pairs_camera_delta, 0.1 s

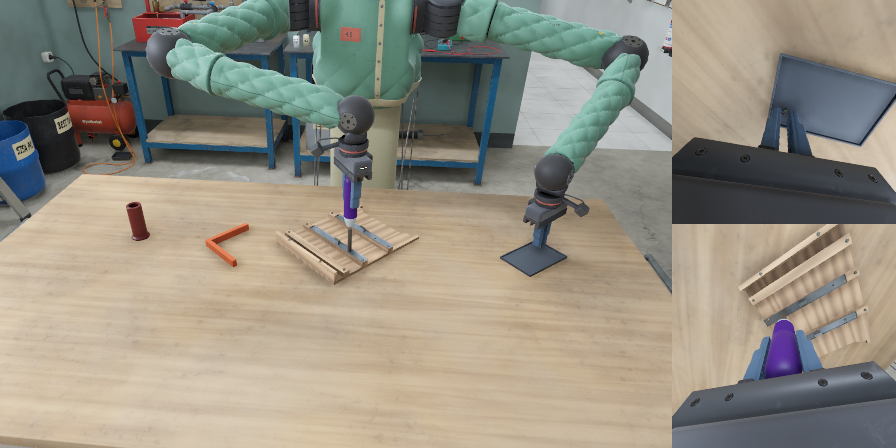R 36 -60 1208, -2 85 52, -41 -48 77, 33. L 543 44 1332, 7 82 57, -83 37 -42, 11. Base. Camera 760, 0 -85 -53

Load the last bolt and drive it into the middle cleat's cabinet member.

R: position x=+0 y=+5 z=+3 rotation rx=-0.2 ry=+0.1 rz=-0.1 grip=-33 | L: position x=-2 y=-6 z=+2 rotation rx=-2.4 ry=-1.6 rz=+2.6 | base forward=+0 left=+0 turn_left=+0.0
